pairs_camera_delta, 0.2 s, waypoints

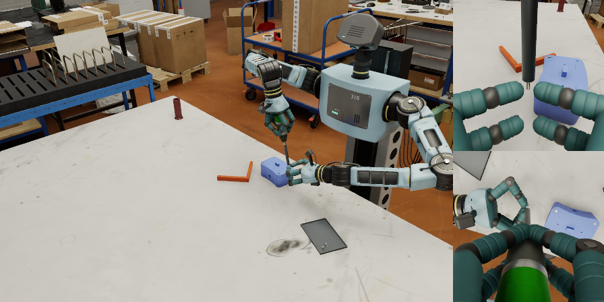R 196 -71 1403, 25 89 38, -72 -9 69, 0, tips 20 -5 125, 19 6 126, -19 10 128, -19 -15 130. L 230 74 1466, -70 -3 71, 66 -42 63, 7, tips 19 12 109, 19 -12 109, -19 -12 109, -19 12 109. Base. Camera 929, -6 -86 -51

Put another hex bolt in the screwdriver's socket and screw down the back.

R: position x=-3 y=-15 z=+23 rotation rx=+0.0 ry=-0.2 rz=+0.0 thumb thumb_x=-2 thumb_y=+14 thumb_z=-9 index index_x=+0 index_y=-27 index_z=-20 middle middle_x=+0 middle_y=-33 middle_z=-24 ring ring_x=+0 ring_y=+38 ring_z=-26 | L: position x=-2 y=-8 z=+11 rotation rx=-0.2 ry=+0.0 rz=-0.3 grip=+33 thumb thumb_x=+0 thumb_y=+20 thumb_z=+6 index index_x=+0 index_y=-20 index_z=+6 middle middle_x=+0 middle_y=-20 middle_z=+6 ring ring_x=+0 ring_y=+19 ring_z=+6 | base forward=+0 left=+0 turn_left=+0.0
